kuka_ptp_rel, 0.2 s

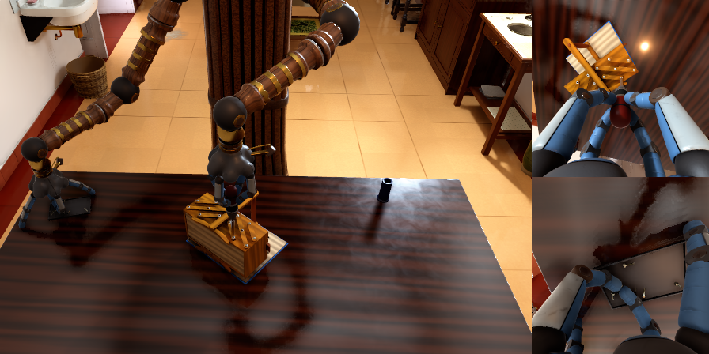R joints 73 30 -45 70 21 -91 -73, 531 -702 764, 0 0 -100, 75 66 0, 2, tips 0 -11 162, 133 1 167, 0 11 162, -133 1 167. L joints 8 98 -113 64 110 -73 -68, 805 -27 1103, -3 -2 -100, 48 87 -3, 28, tips 0 23 177, 22 0 177, 1 -24 178, -24 0 178. Torso joints 470. Base. Camera 1720 48 1982, -75 2 -66, 1 100 2

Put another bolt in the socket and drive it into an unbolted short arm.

R: GRIP(7.6)
R: SET_thumb({thumb_x 0.0, thumb_y -1.0, thumb_z 0.0})
R: SET_middle({middle_x 0.0, middle_y 1.3, middle_z -0.3})
L: GRIP(12.6)
